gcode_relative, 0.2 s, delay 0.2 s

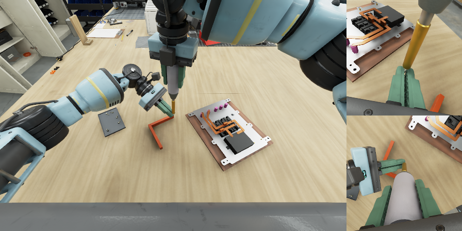R 519 0 275, 0 0 -100, -37 -93 0, 36. L 525 9 113, -45 -72 -52, -85 53 0, 3. Base. Head 0 52. Camera 197 0 521, 61 0 -79, 0 -100 0

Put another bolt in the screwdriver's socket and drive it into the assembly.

T1 G91 G1 X0.0 Y0.0 Z0.0 A0.0 B0.0 C0.0 S19.6
T2 G91 G1 X0.6 Y-0.2 Z-0.1 A-0.1 B0.0 C-1.8 S0.0
